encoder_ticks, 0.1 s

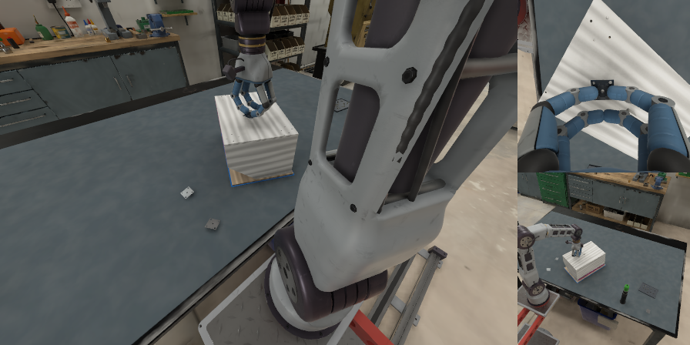R joints 24 1 114 0 65 -36, 686 -163 192, -1 1 -100, 98 21 -1, 11, tips 18 -14 131, 18 12 131, -18 5 130, -18 -7 130. Torso joints 225. Base. Camera 311 138 439, 53 -45 -72, -65 -76 0
2320,2061,3349,2046,2792,1637,11,18,-14,131,18,12,131,-18,5,130,-18,-7,130,225,0,0,2048

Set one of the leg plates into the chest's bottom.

2277,2041,3374,2050,2792,1624,0,18,-10,129,18,7,128,-18,2,127,-18,-2,127,225,0,0,2048
